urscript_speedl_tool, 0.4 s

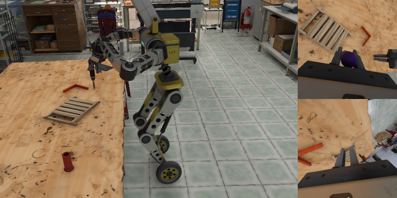R -387 768 1887, 12 75 -65, 88 -38 -28, 14. L -386 634 1631, -51 84 19, 3 -21 98, 32. Base. Camera 1664, -1 47 88, 100 2 0

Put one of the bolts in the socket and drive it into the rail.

speedl(in_tool([0.161, -0.078, -0.099, 0.29, 0.24, 1.26]), a=5) # right
rq_move(222) # right
speedl(in_tool([-0.023, -0.058, 0.071, 0.42, -0.10, 0.16]), a=5) # left
rq_move(254) # left
set_base([0.000, 0.000, 0.000])
